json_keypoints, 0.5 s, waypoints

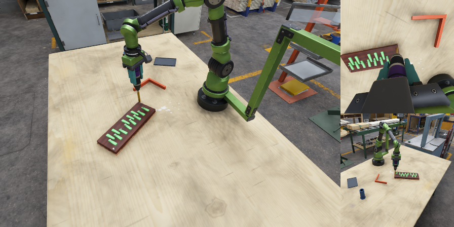R 369 -115 936, 1 -1 -100, -82 -57 0, 38. Camera 520 583 1430, -29 -63 -72, -91 41 1
{"arm": {"points": [368.2, -113.4, 1056.1, 392.7, -98.1, 936.1, 345.3, -131.1, 936.1]}}

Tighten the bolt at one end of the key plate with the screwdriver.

{"arm": {"points": [368.3, -113.3, 1054.7, 389.1, -100.6, 934.7, 349.1, -128.5, 934.7]}}
